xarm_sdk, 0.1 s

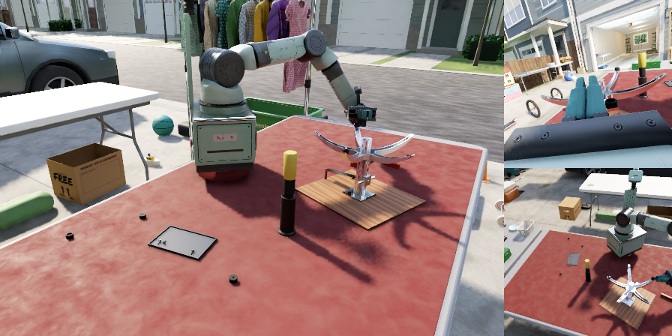R 479 -136 231, -30 -93 22, -95 31 0, 6. Camera -134 -1239 548, 18 90 -40, 98 -19 1
arm.set_servo_cartesian([479.1, -135.9, 231.2, 0.3, -77.2, 71.9])
arm.set_gripper_position(54)

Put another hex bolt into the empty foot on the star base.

arm.set_servo_cartesian([476.8, -134.4, 231.2, 0.4, -77.2, 71.8])
arm.set_gripper_position(2)
